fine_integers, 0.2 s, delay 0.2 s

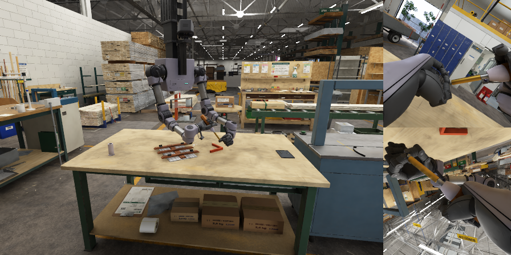R 473 36 1038, 47 71 52, -60 69 -40, 0, tips 35 62 104, 21 37 69, 5 36 69, -11 31 65, -25 29 62. L 522 27 895, -7 -97 -23, -96 13 -27, 0, tips 15 -42 108, 21 -52 109, 5 -44 68, -11 -41 61, -27 -38 55. Base. Camera 1530 -1013 1384, -76 59 -26, 61 79 0
47264,3557,103754,-6918,7687,4536,0,3477,6196,10391,2104,3673,6861,500,3553,6872,-1055,3138,6456,-2523,2921,6201,52166,2701,89547,11449,-16304,12242,0,1548,-4155,10758,2136,-5236,10857,500,-4358,6826,-1146,-4057,6090,-2723,-3811,5535,0,0,0

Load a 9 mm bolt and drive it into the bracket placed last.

47333,3592,103836,-6954,7723,4531,0,3393,6507,10228,2204,4675,5664,500,4567,5746,-1155,4245,5170,-2746,3944,4429,52209,2561,89982,11450,-16301,12241,0,1662,-4299,10675,2138,-4875,10594,500,-4376,6769,-1164,-4103,6057,-2744,-3805,5543,-2,1,0
